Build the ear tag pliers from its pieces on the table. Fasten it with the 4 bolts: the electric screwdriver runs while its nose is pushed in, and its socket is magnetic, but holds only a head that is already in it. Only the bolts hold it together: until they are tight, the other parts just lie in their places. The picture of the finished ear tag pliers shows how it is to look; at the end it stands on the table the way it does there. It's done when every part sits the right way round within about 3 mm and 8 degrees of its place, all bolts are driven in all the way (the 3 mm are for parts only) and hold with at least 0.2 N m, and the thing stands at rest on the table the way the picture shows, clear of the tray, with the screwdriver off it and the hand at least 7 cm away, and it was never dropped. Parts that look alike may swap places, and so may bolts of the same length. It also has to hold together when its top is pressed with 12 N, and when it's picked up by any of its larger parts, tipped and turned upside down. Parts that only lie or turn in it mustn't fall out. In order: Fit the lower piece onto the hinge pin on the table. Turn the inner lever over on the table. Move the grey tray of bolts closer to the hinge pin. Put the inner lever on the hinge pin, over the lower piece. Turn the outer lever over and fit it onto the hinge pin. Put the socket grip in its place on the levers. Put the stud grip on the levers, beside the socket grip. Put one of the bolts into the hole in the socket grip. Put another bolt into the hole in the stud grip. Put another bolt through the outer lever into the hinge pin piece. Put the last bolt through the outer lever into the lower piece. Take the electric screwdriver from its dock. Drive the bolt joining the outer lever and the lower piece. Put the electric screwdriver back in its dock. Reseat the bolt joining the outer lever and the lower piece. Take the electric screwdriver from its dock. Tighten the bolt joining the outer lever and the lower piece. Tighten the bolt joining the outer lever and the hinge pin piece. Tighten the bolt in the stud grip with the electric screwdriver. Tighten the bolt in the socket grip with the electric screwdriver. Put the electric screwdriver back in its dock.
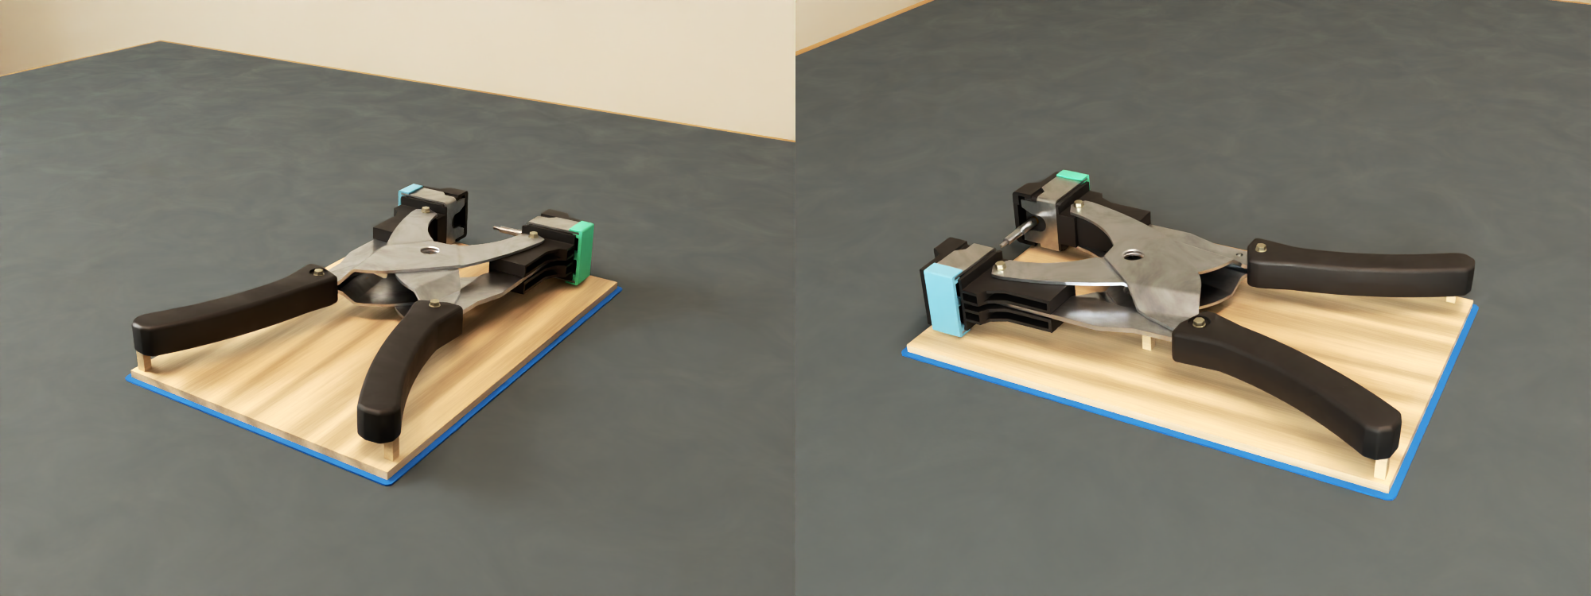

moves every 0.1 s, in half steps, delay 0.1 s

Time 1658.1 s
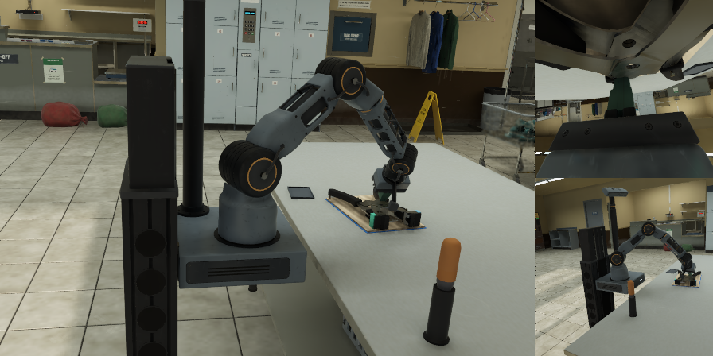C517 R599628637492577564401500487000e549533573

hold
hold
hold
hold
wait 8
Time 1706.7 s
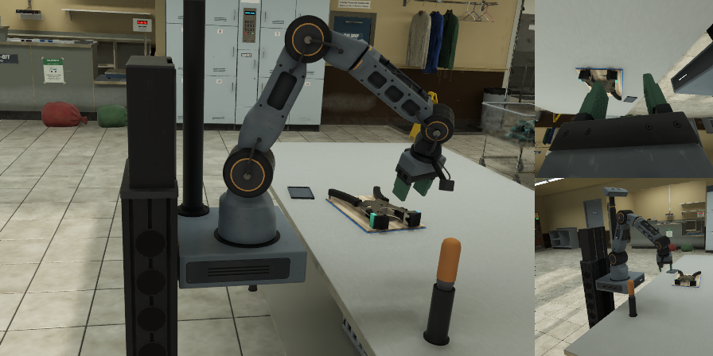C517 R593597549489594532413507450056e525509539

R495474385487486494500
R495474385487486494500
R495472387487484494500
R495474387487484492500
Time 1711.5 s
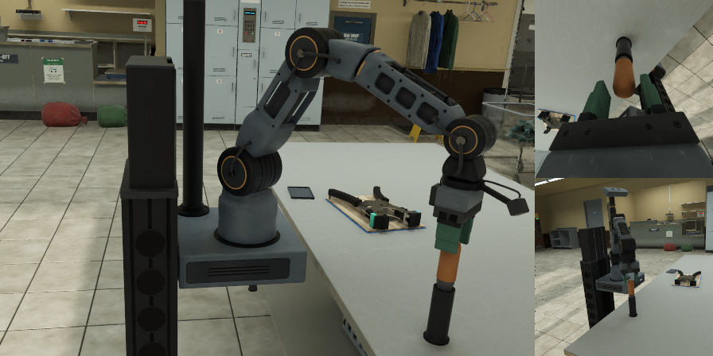C517 R590595467500600500437500422048e529515516

R500532500
R500524500498502498500
R500516500
R500508500500500500500
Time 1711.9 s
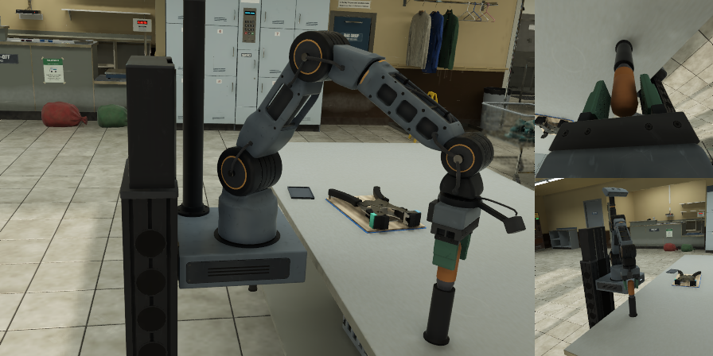C517 R590602467500600500437500422048e530517515

hold
hold
R500500500500500500460
R500500500500500500460
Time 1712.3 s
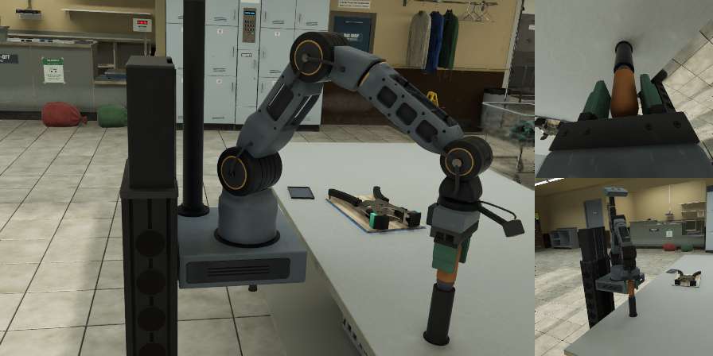C517 R590603467500600500437500422048e531517515

R500500500500500500460
R500500500500500500460
R500500500500500500490
R500500500500500500490
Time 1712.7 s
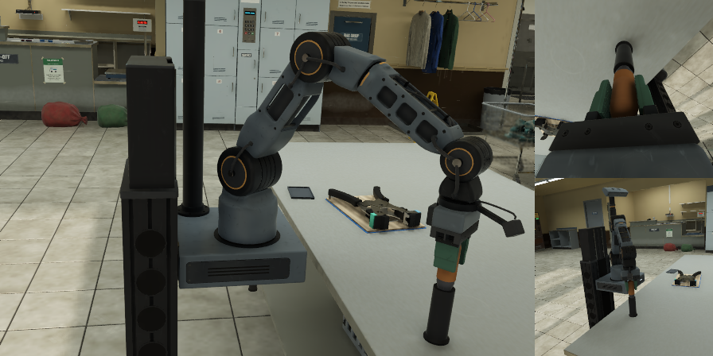C517 R590603467500600500437500422034e531517515

R500500500500500500490
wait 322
R498492500
R498478500
R498460500
R500446500
R502436500
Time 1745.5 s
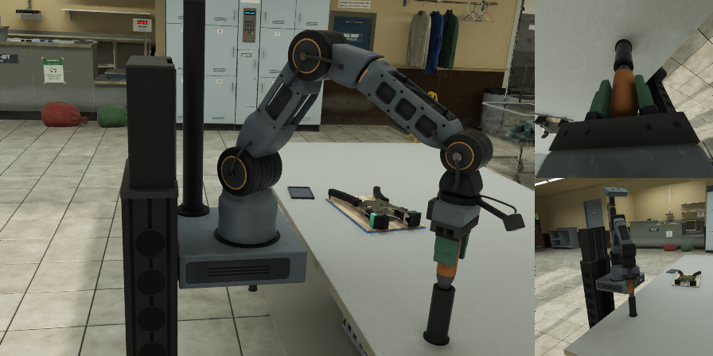C517 R590599467500600500437500422034e529516516

R502432502
R502430502
R502430500
R501434504500498500500
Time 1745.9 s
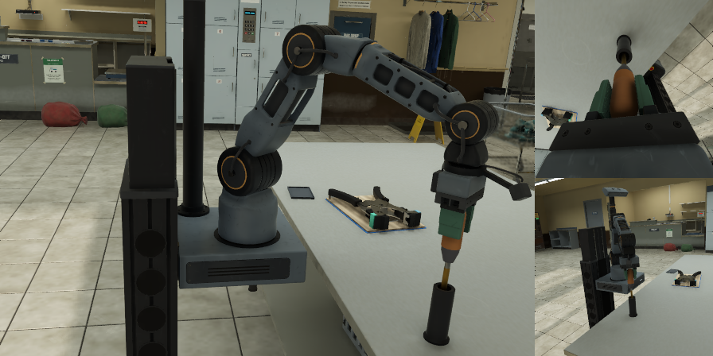C517 R590586467500600500437500423034e527514518

R500440514500494500500
R503454534500490500500
R508468555500484500500
R512486579500478500500
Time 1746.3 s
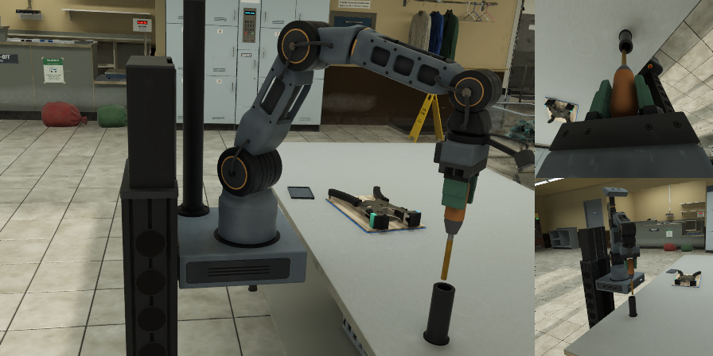C517 R590574470500600500440500420034e524512521

R512496597500474500500
R514504609500470500500
R516510611500468500500
R518512610502468500500
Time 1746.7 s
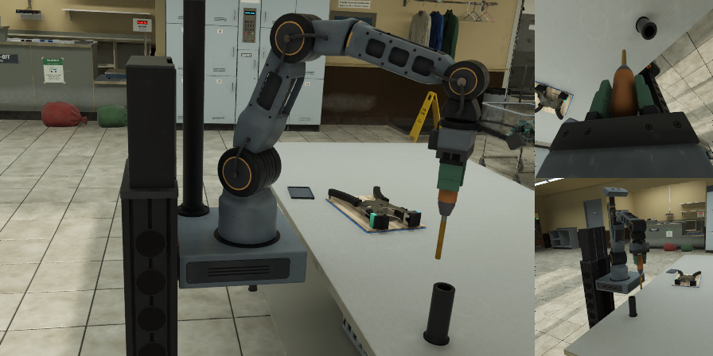C517 R592572486500600499452499412034e520508529

R518510610502470500500
R518508610502470500500
R520510610500470500500
R523512612500468500500
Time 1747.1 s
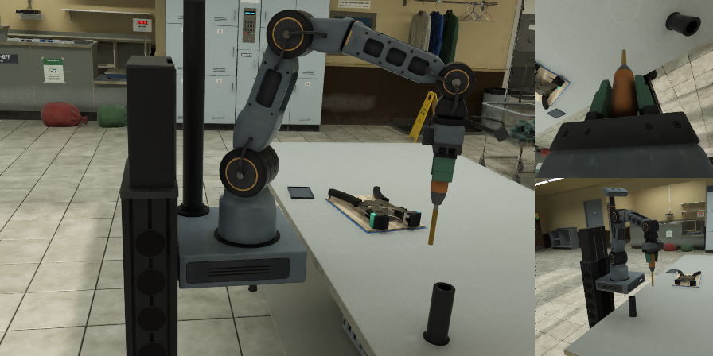C517 R596575509500600499474500404034e517507536

R525512614502468500500
R523512612502470500500
R520512610502470500500
R518512609500470500500
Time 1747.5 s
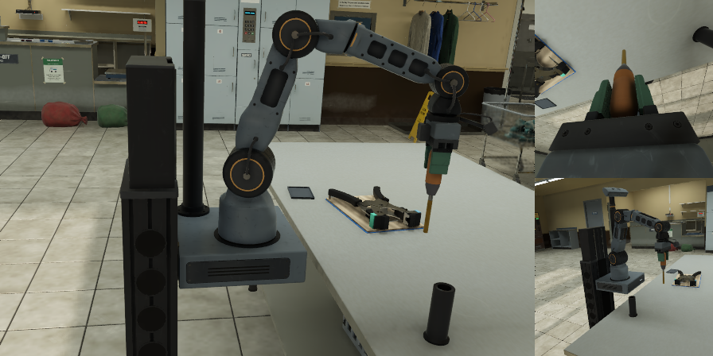C517 R601578535500600500499500400034e519507540

R516514609500468500500
R516514611502468500500
R517516613502468500500
R518516610502470500500
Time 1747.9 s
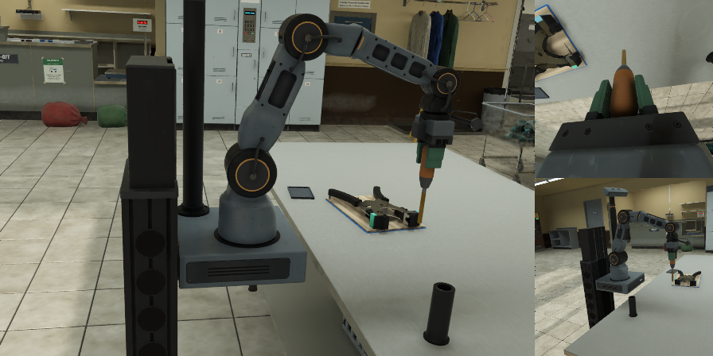C517 R604580555500600499519499402034e524509546

R518516610502470500500
R520514608500470500500
R522512608500468500500
R522512608502468500500
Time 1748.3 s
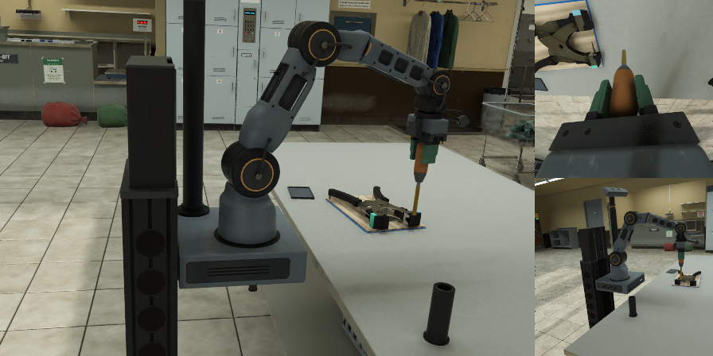C517 R607584579500600500540500408034e531513554

R520512608502468500500
R517514601502472498500
R513518589500476498500
R510518567500480500500
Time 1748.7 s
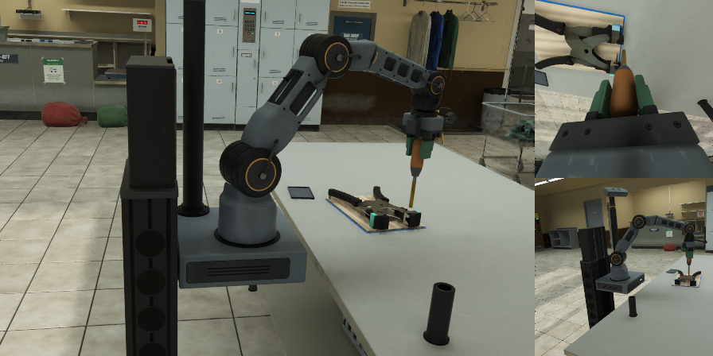C517 R612587603500600500561500421034e539520564

R507516547502486500500
R506510525502492500500
R503504510
hold
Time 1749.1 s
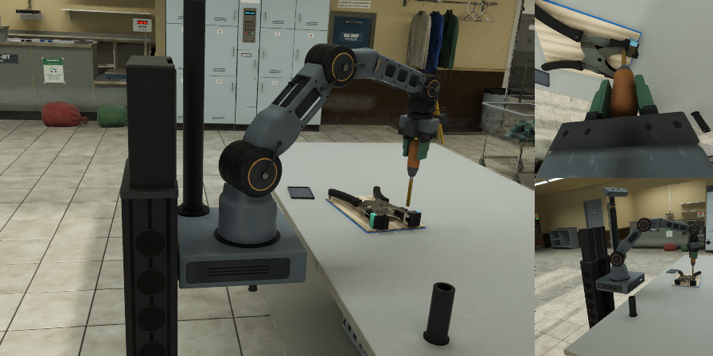C517 R613590614500600500569500428034e543525570

hold
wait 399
R502500500
R506500501
R509504503
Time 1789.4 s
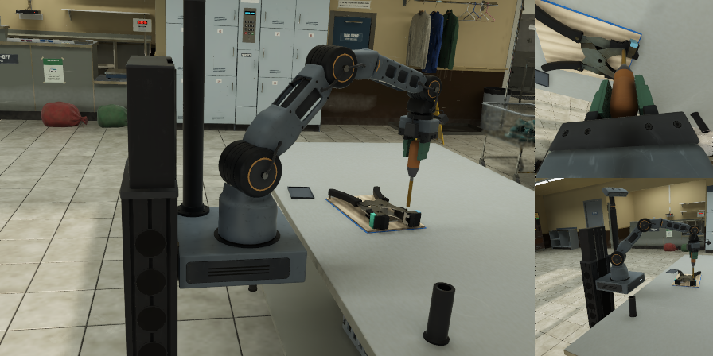C517 R613591615500600500570500428034e543525570

R507508503
R502512502
R500510500
R500506498
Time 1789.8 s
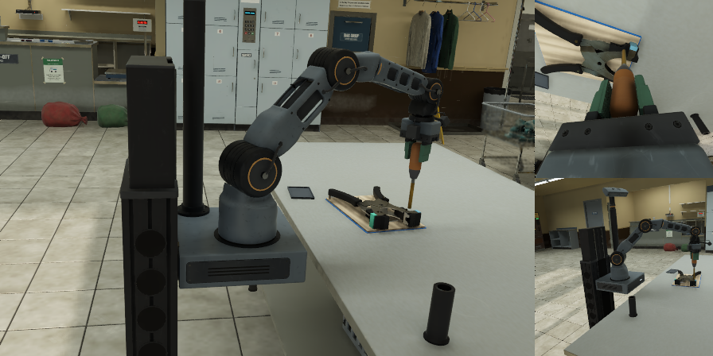C517 R615592615500600500570500428034e544527571

R498502498
R495498497
hold
R498496498
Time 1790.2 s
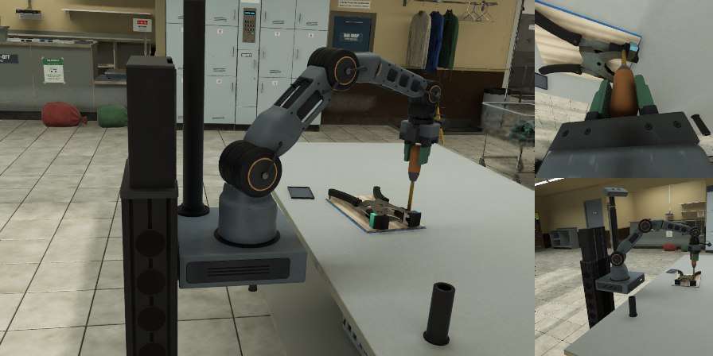C517 R614594615500600500570500428034e544527571

R498498498
hold
hold
hold
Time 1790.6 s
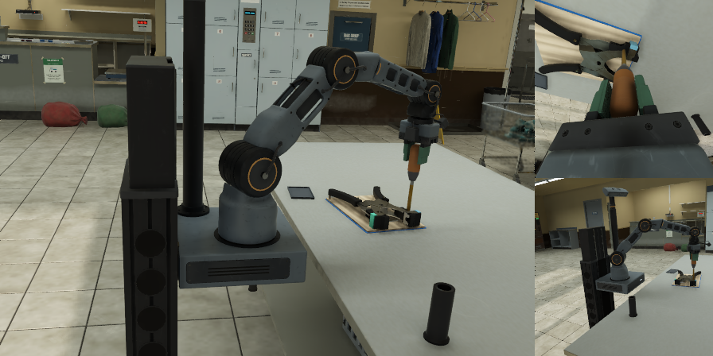C517 R614594615500600500570500428034e544526570

R502498502
hold
R500494502
R500488500
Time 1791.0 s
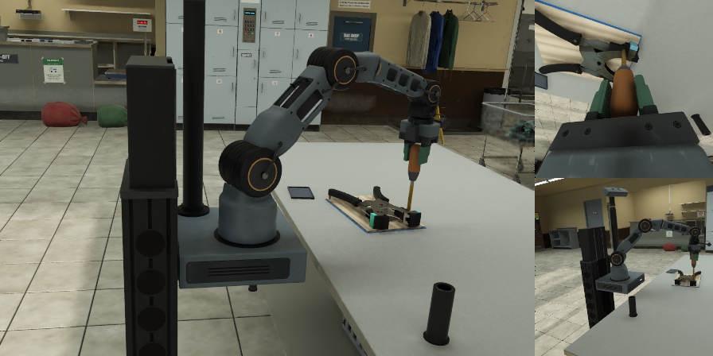C517 R614594615500600500570500428034e544527571

R500484500
R498488498
R496490499
R496494499
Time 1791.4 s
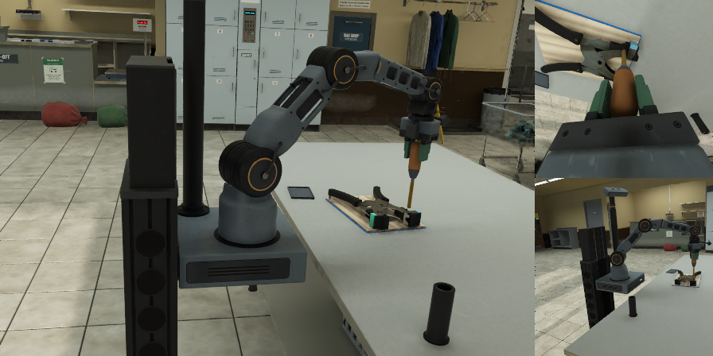C517 R614592615500600500570500428034e544526570

hold
hold
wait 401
R498498500
R496500499
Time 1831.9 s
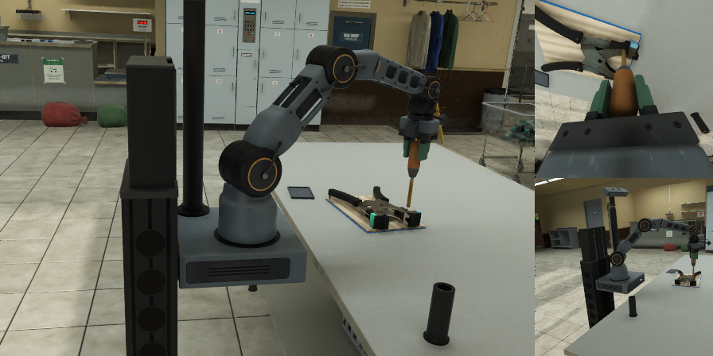C517 R614591615500600500570500428034e543526570

R495500497
R495500497
R495500497
R495500497
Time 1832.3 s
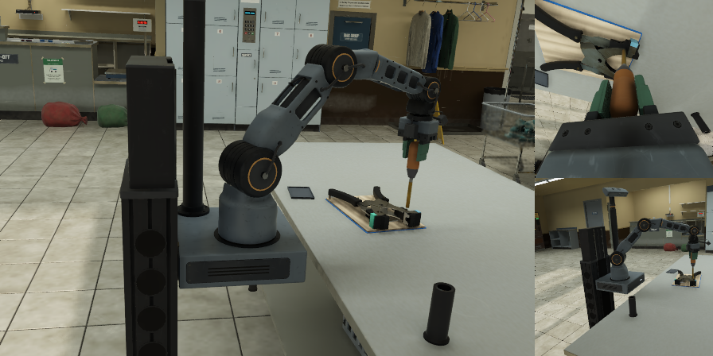C517 R613592614500600500570500428034e543525570

hold
hold
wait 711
R498498498
hold
